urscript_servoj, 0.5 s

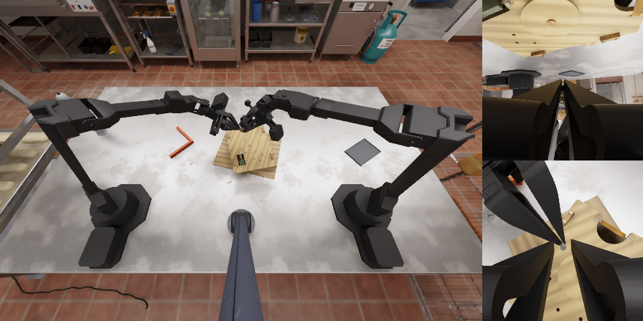R joints 57 15 87 3 43 6, 352 -9 930, 29 50 -82, 78 -62 -10, 15. L joints 42 21 97 71 48 72, 359 13 903, -10 -85 -52, 97 -19 12, 2. Head 0 60. Camera -93 0 1412, 50 0 -87, 0 -100 0
servoj([0.9956, 0.2650, 1.5238, 0.0439, 0.7449, 0.1027]) # right
rq_move(196) # right
servoj([0.7272, 0.3614, 1.6878, 1.2399, 0.8313, 1.2577]) # left
rq_move(248) # left
set_head([0.0006, 1.0462])

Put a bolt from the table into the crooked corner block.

servoj([0.9956, 0.2812, 1.5234, 0.0472, 0.7319, 0.1004]) # right
rq_move(255) # left
